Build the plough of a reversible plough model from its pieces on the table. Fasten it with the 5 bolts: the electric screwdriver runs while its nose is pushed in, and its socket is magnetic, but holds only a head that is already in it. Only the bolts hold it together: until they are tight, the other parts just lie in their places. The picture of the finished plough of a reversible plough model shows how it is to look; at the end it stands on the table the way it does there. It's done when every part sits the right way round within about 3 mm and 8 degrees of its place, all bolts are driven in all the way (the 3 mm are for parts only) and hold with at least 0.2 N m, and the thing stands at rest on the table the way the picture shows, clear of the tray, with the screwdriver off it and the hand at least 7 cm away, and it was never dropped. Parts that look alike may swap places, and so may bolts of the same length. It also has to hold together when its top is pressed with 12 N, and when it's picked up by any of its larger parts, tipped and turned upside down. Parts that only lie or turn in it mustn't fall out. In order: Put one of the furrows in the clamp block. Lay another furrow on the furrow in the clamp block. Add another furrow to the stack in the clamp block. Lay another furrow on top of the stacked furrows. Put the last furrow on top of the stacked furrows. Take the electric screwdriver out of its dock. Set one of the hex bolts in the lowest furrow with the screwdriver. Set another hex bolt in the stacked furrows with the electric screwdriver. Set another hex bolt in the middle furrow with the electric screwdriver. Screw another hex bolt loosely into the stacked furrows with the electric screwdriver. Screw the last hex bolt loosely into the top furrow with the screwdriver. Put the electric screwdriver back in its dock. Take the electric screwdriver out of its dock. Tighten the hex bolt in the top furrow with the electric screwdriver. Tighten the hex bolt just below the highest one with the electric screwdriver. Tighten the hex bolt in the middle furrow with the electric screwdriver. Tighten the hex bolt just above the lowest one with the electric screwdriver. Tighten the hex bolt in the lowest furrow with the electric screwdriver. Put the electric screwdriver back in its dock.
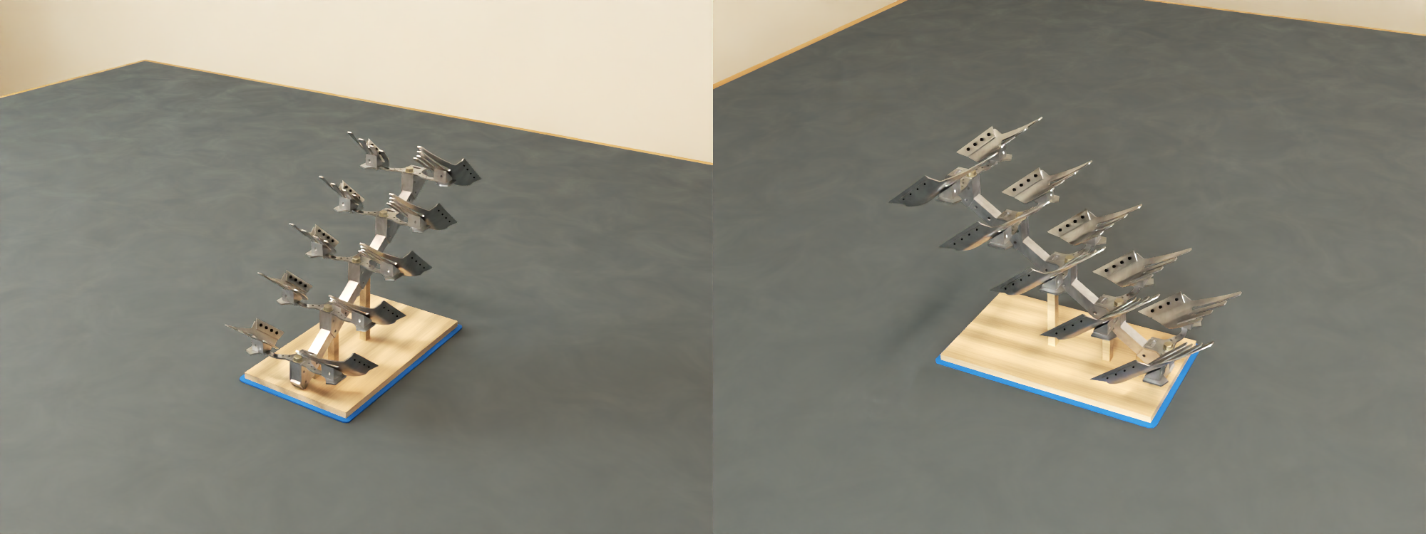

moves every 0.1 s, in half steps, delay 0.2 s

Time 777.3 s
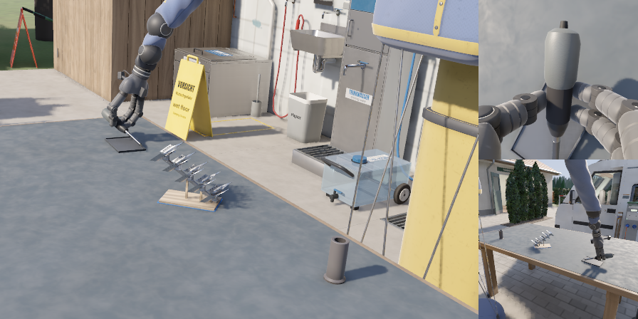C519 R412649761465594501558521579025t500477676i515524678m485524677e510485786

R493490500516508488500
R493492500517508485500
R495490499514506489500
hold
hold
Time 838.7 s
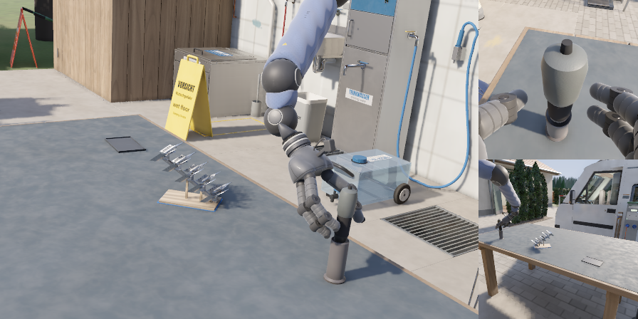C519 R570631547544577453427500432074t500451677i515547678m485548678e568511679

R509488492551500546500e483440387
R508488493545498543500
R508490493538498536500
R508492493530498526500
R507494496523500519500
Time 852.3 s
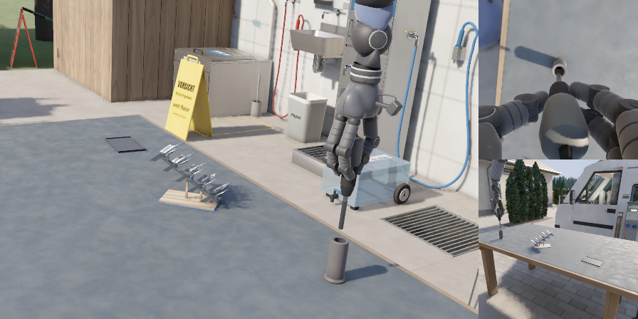C519 R569601548499600501427500431019t500479676i515522678m485520678e562478648

R447482551
R435480563e495484561
R430478566
R428478567
R427480569500500500500e501488563
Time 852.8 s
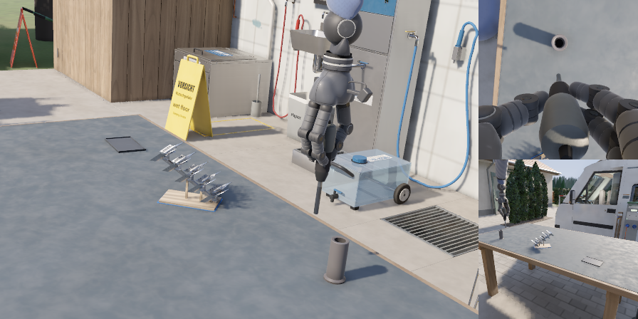C519 R554597562500600500427500431019t500479676i515522678m485520678e561475663

R426476568
R426476568498500501500e503484555
R426478568
R426478568
R429480568
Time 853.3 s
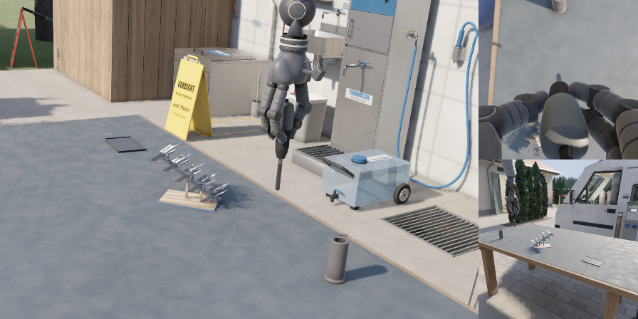C519 R533593581500600499427499431019t500479676i515522678m485520678e562471680

R428480567e506490536
R426478568
R426476571
R425474569e506490525
R427478569
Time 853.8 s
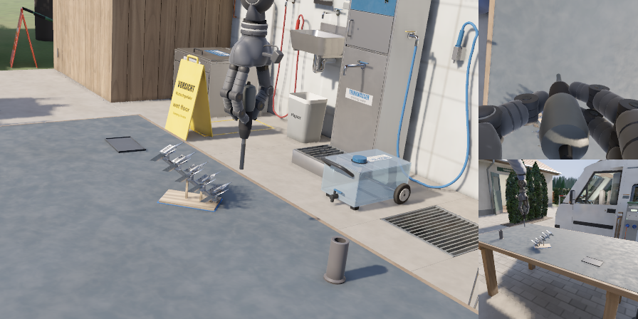C519 R510588602500600499427499431019t500479676i515522678m485520678e564468691

R429478568499500503500e501494513
R428476567
R431482567
R431484567e498502492
R428478567500502500500
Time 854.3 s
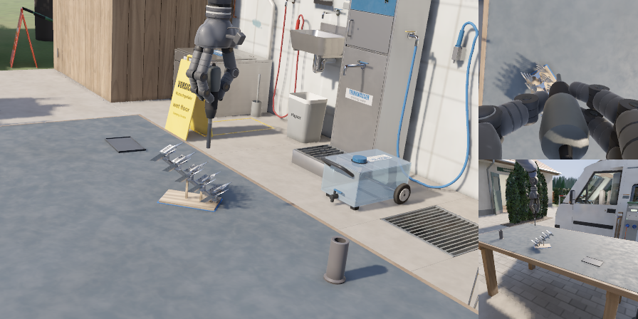C519 R492584620500600498427499431019t500479676i515522678m485520678e565466696

R428478567
R433482566
R438482561499500503500
R455502546e493514465
R471524529
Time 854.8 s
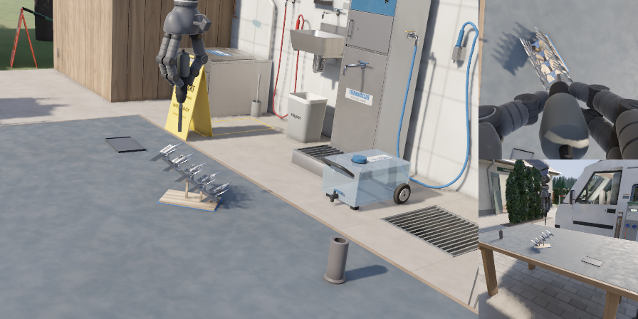C519 R472580638501600497427499432019t500479676i515522678m485520678e564465693

R486530511
R498524504
R504510500
hold
R506494499
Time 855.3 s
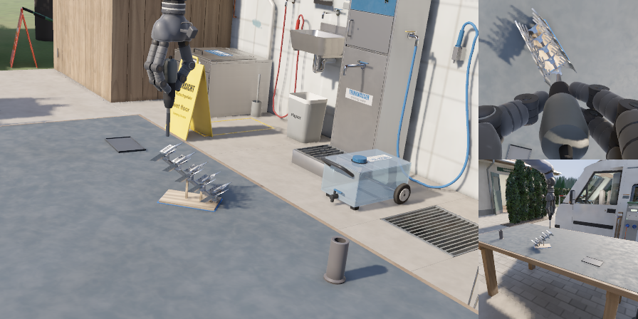C519 R467588642500600497427498432019t500479676i515521678m485520678e563469689

hold
hold
hold
hold
hold
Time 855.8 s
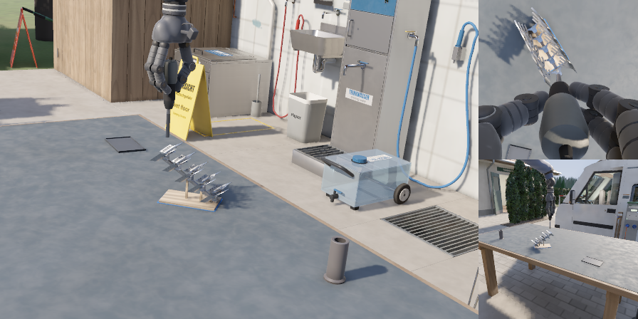C519 R467588642500600497427498432019t500479676i515521678m485520678e563469690

hold
Ri500481492
R504488500
hold
hold
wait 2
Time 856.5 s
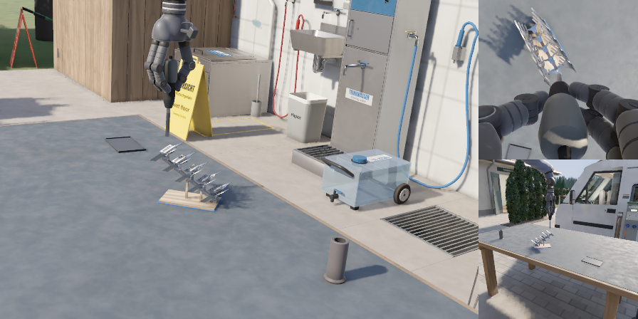C519 R467587642500600497427498432019t500479676i515521678m485520678e563469690

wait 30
R507498500
R511504503
R512516504
R509528504
R505532501
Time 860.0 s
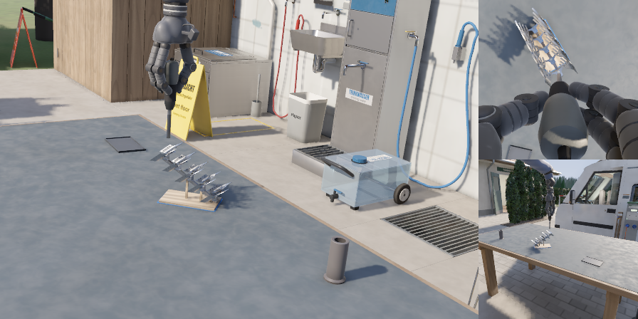C519 R468590642500600497427498432019t500479676i515521678m485520678e563470691

R503526498
R503516498
hold
R507496500
Rt500520492
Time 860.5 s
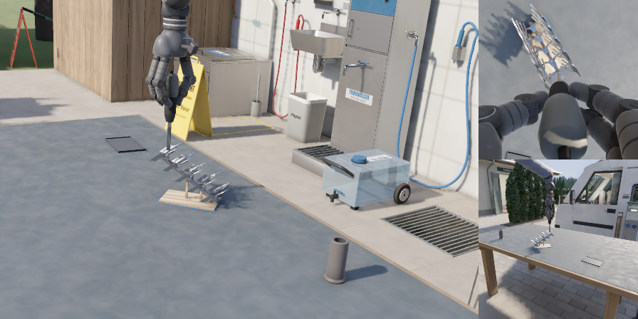C519 R468597643500600497427498432019t500479676i515521678m485520678e563474689

hold
hold
hold
hold
hold
hold
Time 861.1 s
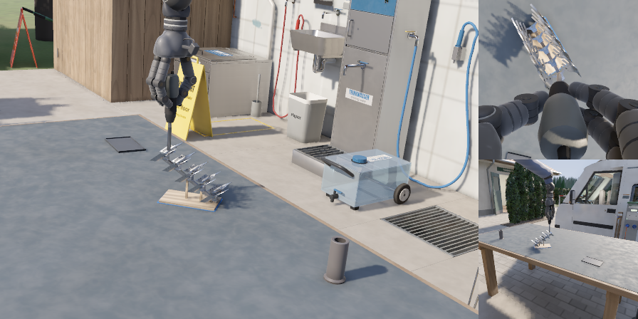C519 R468597643500600497427498432019t500479676i515521678m485520678e563474690

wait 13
R503496501
R503500501
R503502501
R503502501
R504500500
R504498500
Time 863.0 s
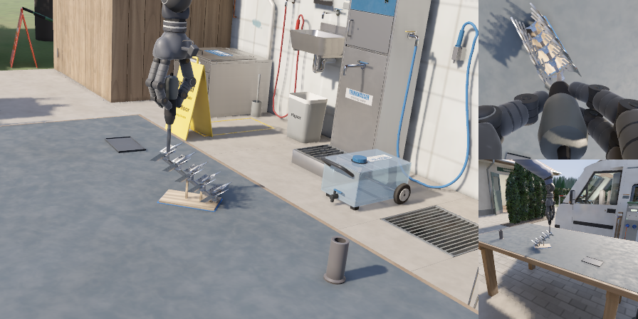C519 R468599643500600497427498432019t500479676i515521678m485520678e563475689

hold
R504494500
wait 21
R504496500
R504498500
R504498500
R504498500
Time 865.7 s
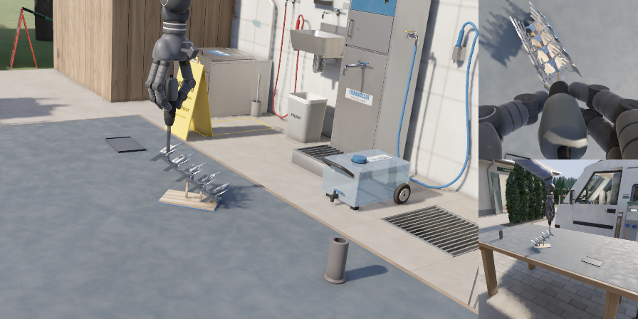C519 R468599643500600497427498432019t500479676i515521678m485520678e563476688

R505500501
hold
R504502500
R504504500
hold
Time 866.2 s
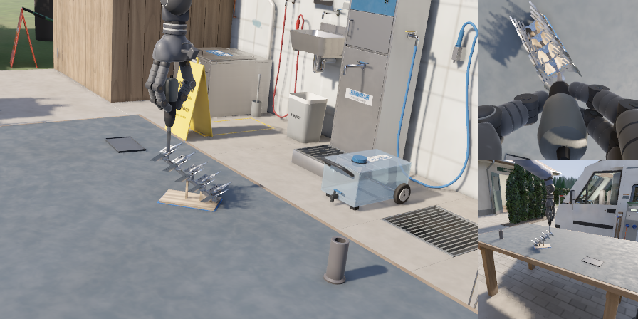C519 R468600643500600497427498432019t500479676i515521678m485519678e563477688

hold
hold
R504502500
hold
hold
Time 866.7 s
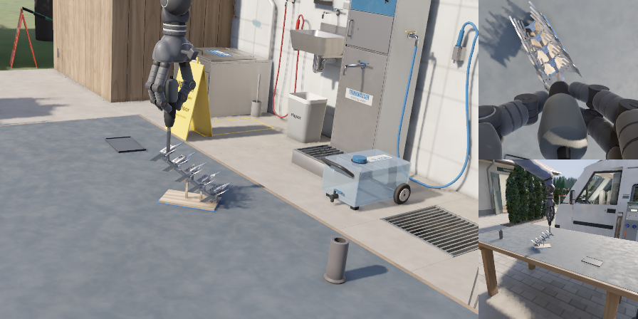C519 R468600643500600497427498432019t500479676i515521678m485519678e563477688

hold
R505502501
hold
R505502501
hold
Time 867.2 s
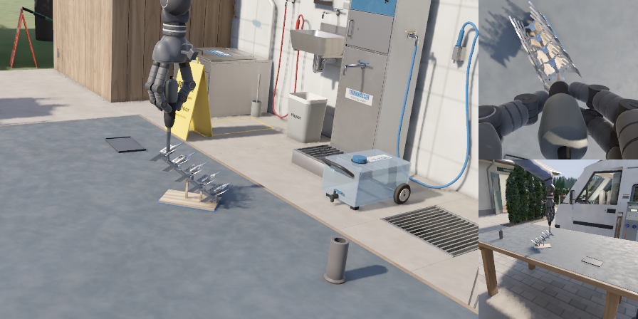C519 R468600643500600497427498432019t500479676i515521678m485519678e563477688

R504502500
hold
Ri500482493
R505502501
hold
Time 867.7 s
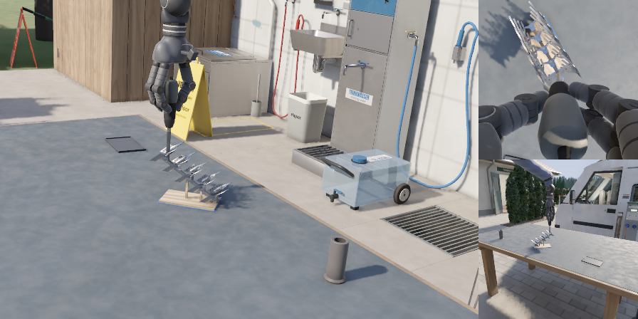C519 R468601642500600497427498431019t500479676i515521678m485519677e563477687

hold
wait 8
R505498501
R510498501500500504500
R523500500504500514500
R536502497506500525500
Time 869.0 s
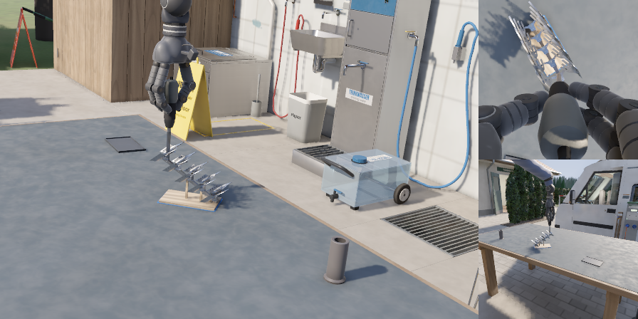C519 R468600642499600497427498432019t500479676i515521678m485519678e563477690

R544504495504500530500
R547506493504500530500e518498569
R543508490504500530500
R539510488506500529500
R535512493506500525500
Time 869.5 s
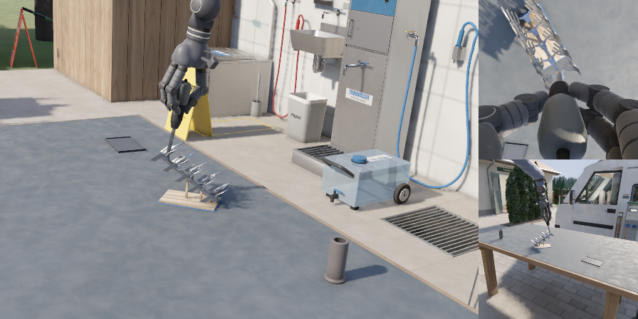C519 R476601641475597502430484431019t500479676i515521677m485520678e569474711

R527510495501500518500
R516506500501500509500
R507500500
R504496500
R504490500
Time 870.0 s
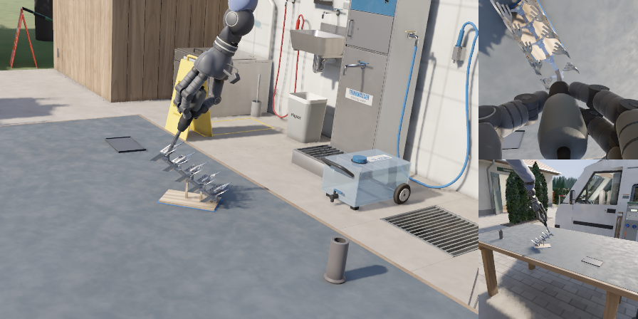C519 R482603640460591506433475430019t500479676i515521677m485519677e571475717

R509484499
R513476499
R515470498
R515468498e501488502
R514470496
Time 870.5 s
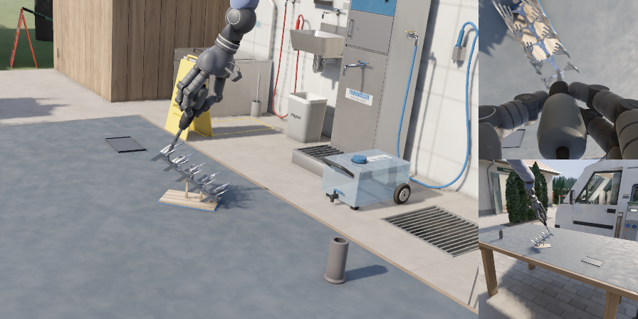C519 R483600640460591506433475430019t500478676i515521677m485519677e572473719

R511476496
R506486499
hold
hold
R504494500
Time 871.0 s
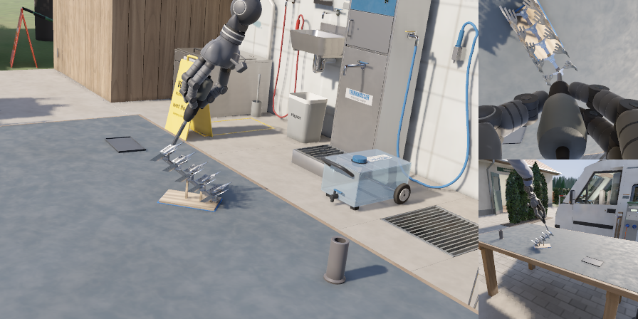C519 R485595640460591506433475430019t500478676i515521677m485519677e572471720

hold
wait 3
Rm500485495
hold
hold
hold
